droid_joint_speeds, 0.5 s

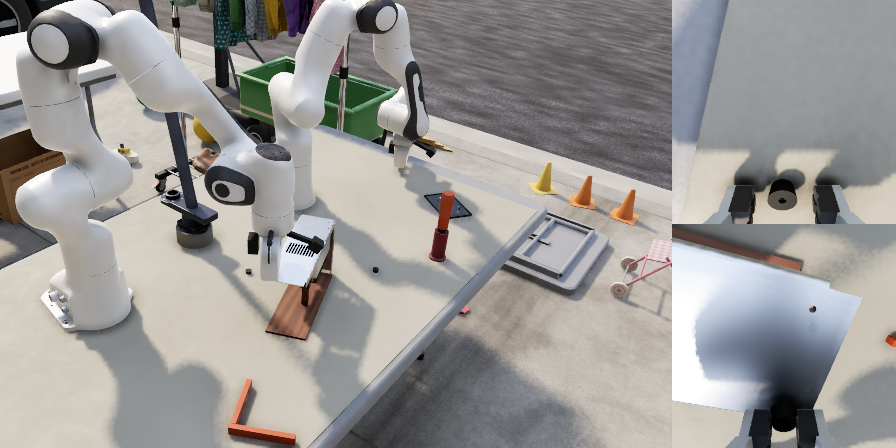R joints 2 -9 28 152 7 36 -12, 423 -153 187, 0 0 -100, 60 -80 0, 14. L joints -60 26 -7 144 17 12 -61, 206 785 16, 0 0 -100, 38 -93 0, 34. Camera 1164 -1007 1012, -48 70 -53, 80 59 6

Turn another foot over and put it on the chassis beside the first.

[0.00, 0.01, 0.00, 0.01, 0.00, -0.03, 0.00, 0.67, -0.01, 0.01, 0.01, 0.00, 0.00, -0.01, 0.00, 1.00]
